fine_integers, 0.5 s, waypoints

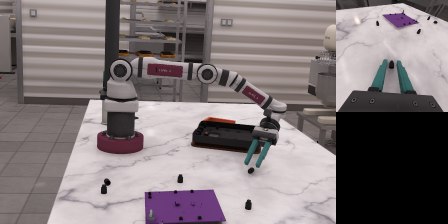R 428 -248 34, -50 -64 -58, -79 62 0, 27. Camera -8 -1574 498, 11 97 -22, 99 -10 5
42835,-24755,3434,9775,-20175,5051,2732

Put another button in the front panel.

42826,-24689,1528,9784,-20203,5025,1032
